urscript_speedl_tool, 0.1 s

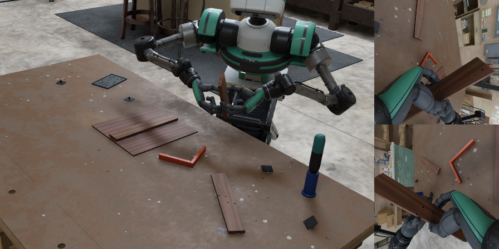R 175 775 1679, 95 -1 -31, -22 70 -68, 43, tips 14 19 124, 23 77 125, 6 77 124, -10 43 56, -22 41 51. L 181 750 1647, -95 -5 31, 26 -70 67, 47, tips 15 -14 125, 24 -75 126, 6 -77 126, -10 -40 66, -21 -39 60. Base. Camera 1714, 2 47 88, 100 -5 0

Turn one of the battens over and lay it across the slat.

speedl(in_tool([0.000, 0.000, 0.000, 0.00, 0.00, 0.00]), a=5) # right
rq_move(180) # right
set_thumb([0.011, 0.007, -0.010]) # right
set_index([0.000, 0.000, 0.000]) # right
set_middle([0.000, 0.000, 0.000]) # right
set_ring([0.000, 0.000, 0.000]) # right
set_little([0.000, 0.000, 0.000]) # right
speedl(in_tool([0.000, 0.000, 0.000, 0.00, 0.00, 0.00]), a=5) # left
rq_move(176) # left
set_thumb([0.009, -0.117, -0.040]) # left
set_index([-0.006, 0.059, -0.017]) # left
set_middle([-0.003, 0.051, -0.018]) # left
set_ring([0.000, 0.000, -0.010]) # left
set_little([0.005, 0.000, -0.011]) # left
set_base([0.000, 0.000, 0.00])
